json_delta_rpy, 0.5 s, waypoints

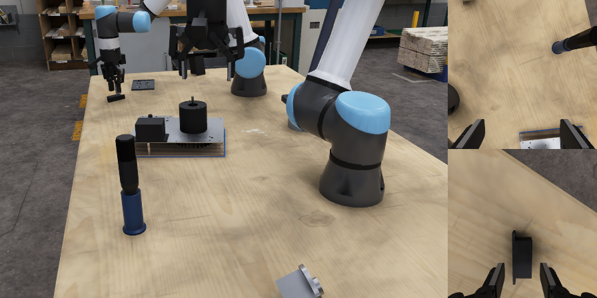R 598 -447 54, -1 0 -100, 52 -85 -1, 43. L 399 390 301, 1 1 -100, 94 -34 1, 84. Camera 562 1199 510, -22 -88 -41, -97 24 0

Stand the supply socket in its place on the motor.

{"right": {"position": {"x": 0.0, "y": 0.0, "z": -20.0}, "rotation": {"roll": -0.1, "pitch": -0.1, "yaw": 0.0}}, "left": {"position": {"x": 0.2, "y": 0.7, "z": -0.9}, "rotation": {"roll": -0.2, "pitch": 0.2, "yaw": 0.8}}}
